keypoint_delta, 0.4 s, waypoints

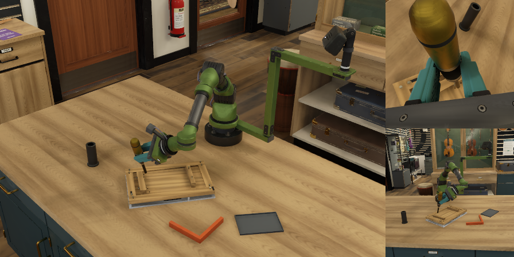R -181 873 1333, -75 51 42, 20 -44 88, 31. Camera 1051, 0 50 87, 100 0 0

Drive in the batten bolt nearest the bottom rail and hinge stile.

R505487518504489514492519462
